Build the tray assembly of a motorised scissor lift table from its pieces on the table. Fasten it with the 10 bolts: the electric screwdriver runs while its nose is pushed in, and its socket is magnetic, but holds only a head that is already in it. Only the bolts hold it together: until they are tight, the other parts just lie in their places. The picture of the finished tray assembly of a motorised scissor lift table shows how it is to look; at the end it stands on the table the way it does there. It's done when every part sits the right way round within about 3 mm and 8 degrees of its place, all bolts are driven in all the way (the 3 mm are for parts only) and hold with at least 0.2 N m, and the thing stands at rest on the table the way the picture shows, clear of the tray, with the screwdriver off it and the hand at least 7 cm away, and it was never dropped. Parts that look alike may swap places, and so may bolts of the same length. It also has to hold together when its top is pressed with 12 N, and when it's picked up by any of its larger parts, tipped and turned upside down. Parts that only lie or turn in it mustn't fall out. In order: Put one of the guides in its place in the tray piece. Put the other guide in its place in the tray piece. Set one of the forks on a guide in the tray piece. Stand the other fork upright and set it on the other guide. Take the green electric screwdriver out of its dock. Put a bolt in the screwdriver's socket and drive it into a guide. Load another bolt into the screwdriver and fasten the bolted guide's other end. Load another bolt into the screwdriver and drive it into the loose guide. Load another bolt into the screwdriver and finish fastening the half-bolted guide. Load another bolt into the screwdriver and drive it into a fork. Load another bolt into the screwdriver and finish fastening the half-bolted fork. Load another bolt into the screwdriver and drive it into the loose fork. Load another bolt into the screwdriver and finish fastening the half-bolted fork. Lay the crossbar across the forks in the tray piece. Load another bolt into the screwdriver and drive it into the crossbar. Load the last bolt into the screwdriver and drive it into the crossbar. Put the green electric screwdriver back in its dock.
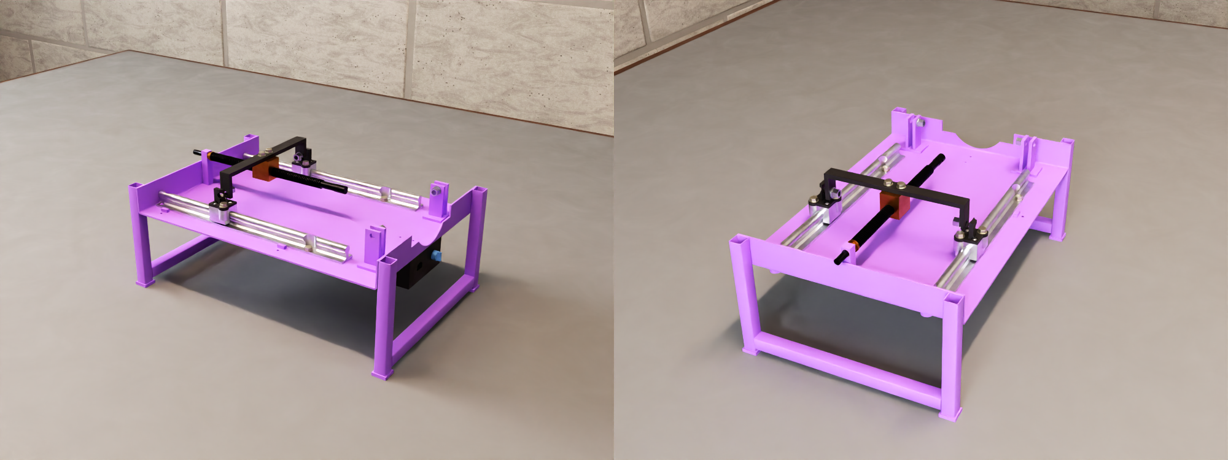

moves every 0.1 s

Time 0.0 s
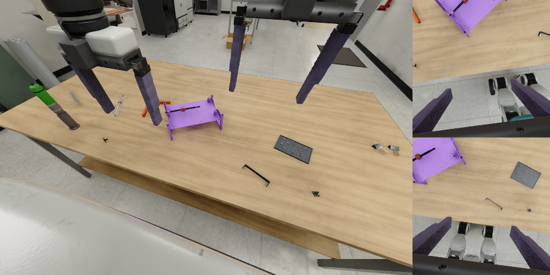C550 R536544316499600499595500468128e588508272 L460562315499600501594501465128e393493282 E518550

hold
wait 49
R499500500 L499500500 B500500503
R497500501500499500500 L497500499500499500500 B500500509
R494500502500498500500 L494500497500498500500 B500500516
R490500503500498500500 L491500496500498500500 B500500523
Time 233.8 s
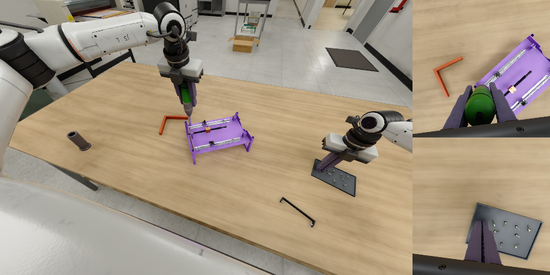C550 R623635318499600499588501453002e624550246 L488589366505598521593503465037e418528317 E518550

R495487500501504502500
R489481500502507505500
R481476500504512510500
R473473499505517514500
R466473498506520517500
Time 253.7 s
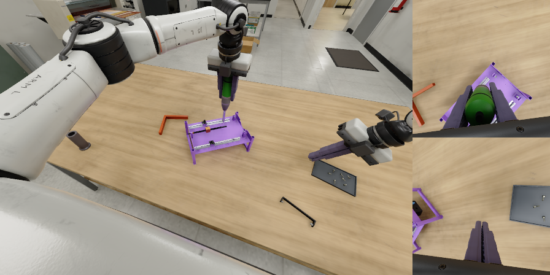C550 R599613319460589524562545436002e632549229 L526588374507598520590502457037e458526320 E518550

R454497496497524524500 L500506500
R453497497496523525500
R453497497495521526500e502508485
R454496496494520527500 L499506500
R456496495492518527500
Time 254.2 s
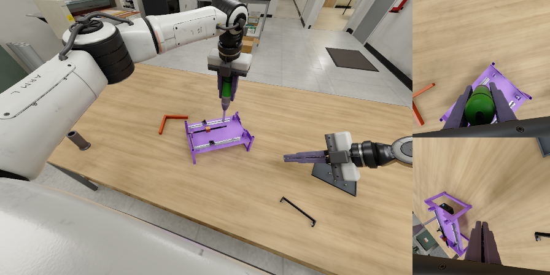C550 R576611317439569539511556418002e634554219 L526588374507598520590502457037e458526320 E518550

R457496495492517527500
R456498495491515528500 L500506500
R456501494490514528500
R457505495489512528500
R459509496489510528500
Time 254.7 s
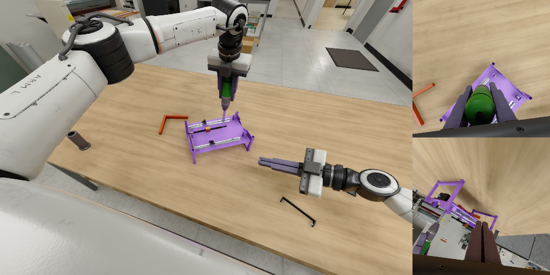C550 R549610314422537551457528414002e631565214 L526588374507598520590502457037e458526320 E518550

R463510500491507524500
R468510503492506519500e478539498 L500506500
R473508505495504513500
R480506507497502507500
R487504507
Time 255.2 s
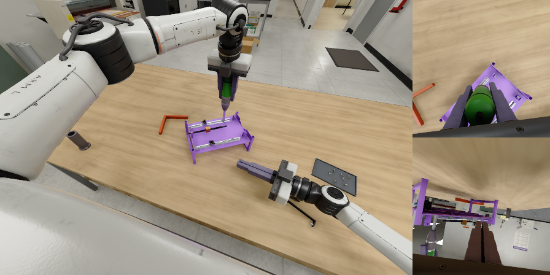C550 R533615316418517555444501417002e621583215 L526588374507598520590502457037e458526320 E518550

R492503505
R496501503500500500500
hold
hold
hold
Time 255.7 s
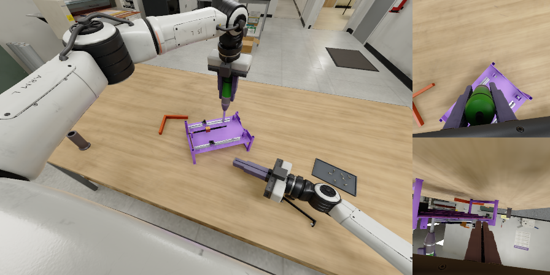C550 R531616317418517555444500417002e620584217 L526588374507598520590502457037e458526320 E518550

hold
hold
hold
hold
hold
